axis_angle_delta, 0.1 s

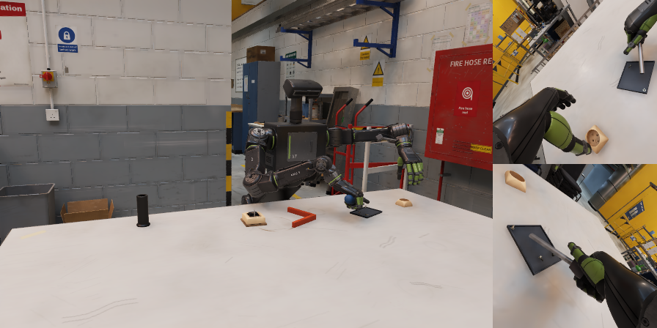R 575 -32 23, 14 2 -99, 68 73 11, 0, tips 66 96 79, 21 37 82, 6 30 71, -10 27 67, -27 39 74. L 501 276 120, 0 1 -100, -97 26 0, 85, tips 15 3 125, 21 -97 125, 4 -97 125, -12 -98 122, -28 -97 106. Base. Camera 1661 -869 468, -92 34 -19, 34 94 1

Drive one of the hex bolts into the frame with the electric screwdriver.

right position: -0.1 0.2 0.2; rotation: -0.66 -0.68 0.32 0.8; thumb: -0.2 0.0 0.1; index: 0.0 -0.1 -0.6; middle: 0.0 0.1 -0.6; ring: 0.0 0.1 -0.5; little: 0.0 0.1 -0.2
left position: 0.0 0.0 0.0; gripper: 8.6; thumb: 0.0 0.0 0.0; index: 0.0 0.0 0.0; middle: 0.0 0.0 0.0; ring: 0.0 0.0 0.0; little: 0.0 -0.2 0.0
base: 0.0 0.0 0.0
